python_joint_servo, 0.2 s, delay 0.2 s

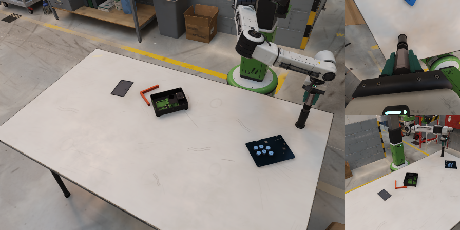R joints -15 93 -106 94 -88 73 114, 557 423 947, 0 0 -100, -11 -99 0, 33. Torso joints 453. Base. Camera 1657 374 1897, -57 -39 -73, -48 87 -9
arm.servo_j([-0.262, 1.626, -1.859, 1.632, -1.532, 1.280, 1.988])
arm.gripper.move(0.033)
torso.move(0.453)
base.move(0.000, 0.000, 0.000)

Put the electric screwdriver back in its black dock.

arm.servo_j([-0.259, 1.621, -1.857, 1.627, -1.526, 1.279, 1.980])
arm.gripper.move(0.051)
